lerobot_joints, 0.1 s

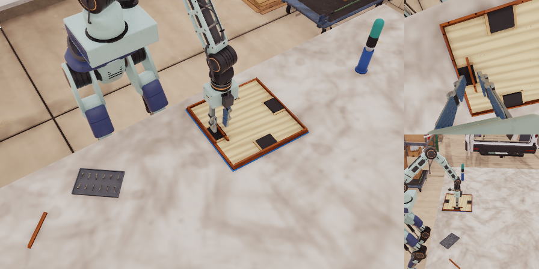R joints -25 43 -7 104 9 33 15, 490 162 53, 0 0 -100, 6 100 0, 35. Torso joints 355. Base. Camera 1208 -375 1099, -53 34 -78, 56 83 -1
{"j1.pos": -25.2, "j2.pos": 43.3, "j3.pos": -7.3, "j4.pos": 104.3, "j5.pos": 9.2, "j6.pos": 32.9, "j7.pos": 15.4, "grip.pos": 25, "t1.pos": 355.0, "forward.pos": 0.0, "left.pos": 0.0, "turn_left.pos": 0.0}

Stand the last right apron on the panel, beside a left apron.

{"j1.pos": -25.3, "j2.pos": 43.7, "j3.pos": -7.3, "j4.pos": 103.9, "j5.pos": 9.1, "j6.pos": 33.0, "j7.pos": 15.3, "grip.pos": 25, "t1.pos": 355.0, "forward.pos": 0.0, "left.pos": -0.1, "turn_left.pos": 0.0}
